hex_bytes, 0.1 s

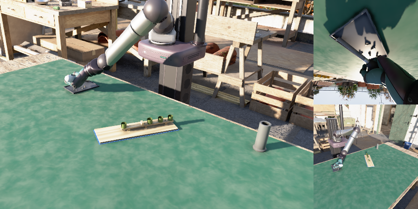R -420 542 1347, -94 -5 33, -16 94 -31, 0, tips 35 65 102, 20 38 69, 5 36 68, -9 32 64, -22 30 62. Base. Camera 604, 2 44 90, 100 -5 0

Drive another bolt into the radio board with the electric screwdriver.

7FF7CC7FC8CB80E811FFF80080080080080080080680080C800800800800800800800800800
